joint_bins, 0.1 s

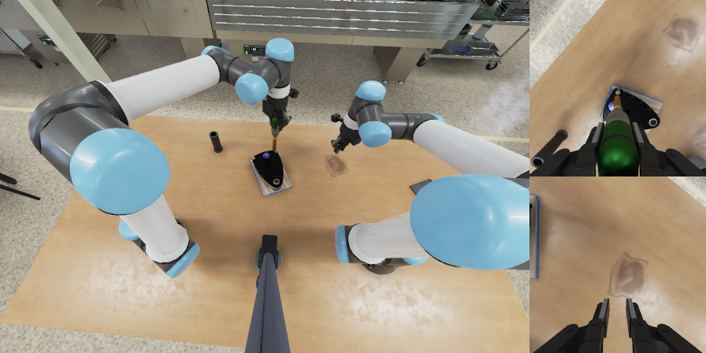R joints 2 -6 126 119 90 -31, 448 -270 152, 1 1 -100, 55 -84 0, 22. L joints 32 12 92 104 89 167, 472 7 245, 0 -1 -100, -71 -71 1, 35. Camera -95 5 846, 48 4 -88, 8 -100 0

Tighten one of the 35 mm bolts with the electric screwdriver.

128 128 128 128 128 128 67 129 129 129 131 128 129 76
